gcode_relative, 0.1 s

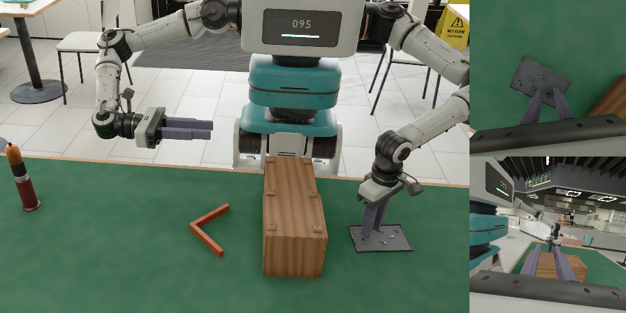R 386 -220 267, 0 100 0, 100 0 0, 34. L 443 217 31, 0 0 -100, 69 -72 0, 30. Base. Camera 1275 -68 813, -82 -8 -57, -10 99 1

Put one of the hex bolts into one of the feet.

T2 G91 G1 X-0.2 Y0.5 Z-2.1 A0.0 B0.0 C0.0 S11.9
